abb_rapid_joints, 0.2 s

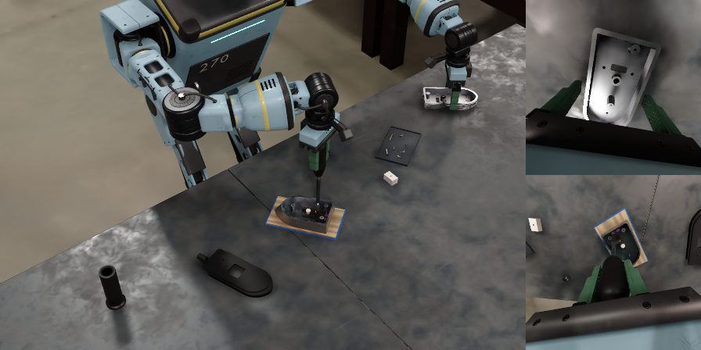R joints 118 13 -85 79 90 -95 46, 548 -30 953, 0 0 -100, 35 -94 0, 35. L joints 52 79 -37 86 81 -77 53, 422 592 783, 1 -1 -100, -77 64 -1, 100. Torso joints 399. Base. Camera 1573 -868 2164, -61 40 -69, 58 81 -4
T_ROB_R: MoveAbsJ [118.0,12.8,-85.3,78.7,89.7,-95.0,45.7], vmax, fine, tool0;
T_ROB_R: g_MoveTo 35.4;
T_ROB_L: MoveAbsJ [51.8,79.1,-37.4,85.7,81.1,-76.8,52.6], vmax, fine, tool0;
T_ROB_L: g_MoveTo 99.7;
Set_torso [398.7];
Set_base [0.0,0.0,0.0];

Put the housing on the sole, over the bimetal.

T_ROB_R: MoveAbsJ [117.7,12.8,-85.4,78.8,89.5,-94.7,45.8], vmax, fine, tool0;
T_ROB_R: g_MoveTo 0.0;
T_ROB_L: MoveAbsJ [51.6,78.7,-37.5,85.3,80.8,-76.3,52.5], vmax, fine, tool0;
